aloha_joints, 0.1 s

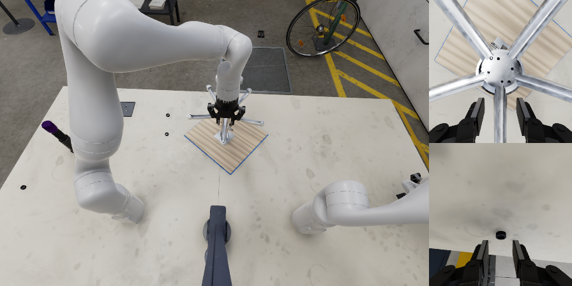R joints -97 38 -28 135 -37 -25 43, 170 -764 817, 13 -48 -87, 97 26 0, 32. L joints 58 28 16 93 -9 60 -36, 375 -12 950, 0 0 -100, -6 -100 0, 42. Camera -93 4 1570, 51 3 -86, 6 -100 0
[1.009, 0.488, 0.276, 1.629, -0.149, 1.048, -0.629, 0.49, -1.693, 0.671, -0.490, 2.348, -0.652, -0.444, 0.746, 0.37]

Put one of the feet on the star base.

[1.009, 0.487, 0.276, 1.629, -0.149, 1.048, -0.628, 0.49, -1.670, 0.707, -0.466, 2.300, -0.656, -0.436, 0.756, 0.37]
